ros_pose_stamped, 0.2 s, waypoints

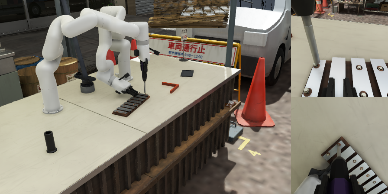R 411 146 211, 1 0 -100, 87 -50 1, 28. L 359 91 41, 90 24 -37, 26 -97 0, 13. Camera 1492 -1143 757, -58 70 -41, 78 63 -3
right_pose: {position: {x: 0.4113, y: 0.1461, z: 0.2107}, orientation: {x: 0.865, y: 0.502, z: 0.006, w: 0.002}}
right_gripper: {position: 0.0283}
left_pose: {position: {x: 0.3593, y: 0.0913, z: 0.0413}, orientation: {x: -0.821, y: -0.110, z: -0.555, w: 0.073}}
left_gripper: {position: 0.0129}

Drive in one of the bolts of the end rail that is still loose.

right_pose: {position: {x: 0.4134, y: 0.1518, z: 0.2072}, orientation: {x: 0.863, y: 0.506, z: 0.007, w: 0.002}}
right_gripper: {position: 0.0000}
left_pose: {position: {x: 0.3584, y: 0.0925, z: 0.0336}, orientation: {x: -0.827, y: -0.107, z: -0.547, w: 0.072}}
left_gripper: {position: 0.0133}
